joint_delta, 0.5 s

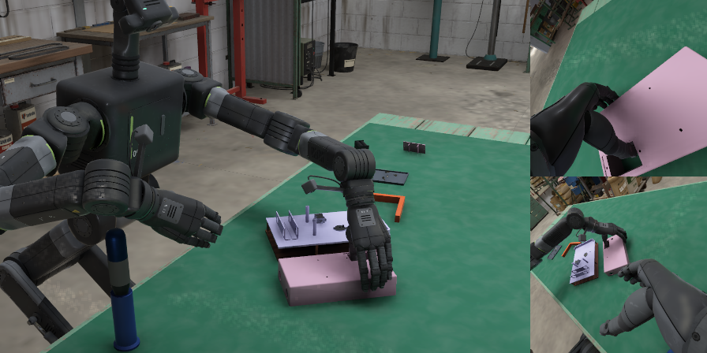R joints 67 75 -43 94 130 -78 24, 442 -300 226, -43 73 -53, 90 33 -28, 91, tips 15 -6 124, 21 100 125, 4 100 125, -12 100 122, -27 97 106. L joints 85 0 -66 42 68 -62 -15, 680 -36 41, -1 10 -99, -63 77 8, 87, tips 15 4 124, 21 -97 125, 4 -98 125, -12 -98 122, -28 -98 106. Torso joints 189. Base. Camera 1095 -1150 719, -46 81 -37, 87 50 -1

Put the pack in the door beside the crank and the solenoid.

R500500500500500500500501t500499500i500500500r500500500l499503498 L529518512536500457530501t500501500i500499500m500500500r500499500l500501500 B500500500
